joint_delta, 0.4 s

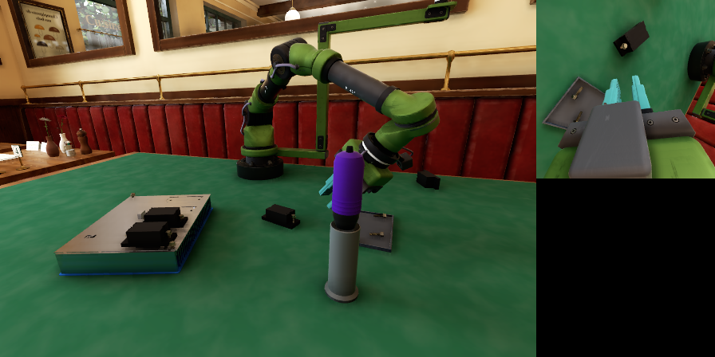R joints -41 59 23 61 -75 127 54, 310 316 68, -15 -60 -78, -51 -63 58, 24. Camera 831 410 283, -86 -40 -31, -40 91 -4

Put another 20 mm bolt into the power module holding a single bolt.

R470519509462480532197500
